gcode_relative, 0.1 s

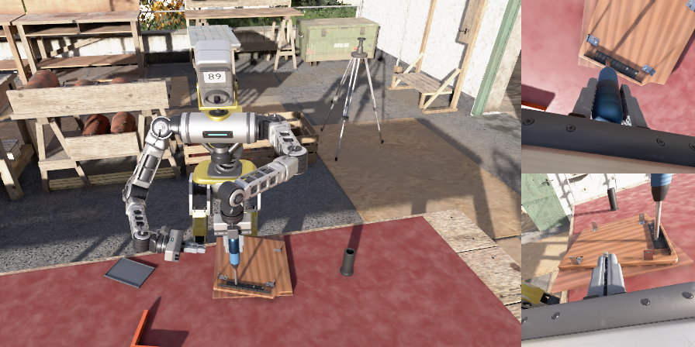R 445 -38 80, -3 98 -20, 100 2 -1, 2. L 552 86 189, -1 1 -100, -6 100 1, 32. Base. Camera 1407 168 1005, -85 0 -53, 0 100 0

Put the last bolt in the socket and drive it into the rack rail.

T1 G91 G1 X0.0 Y0.0 Z0.0 A0.0 B0.0 C0.0 S0.0
T2 G91 G1 X0.0 Y0.0 Z7.0 A0.0 B0.0 C-0.5 S22.4
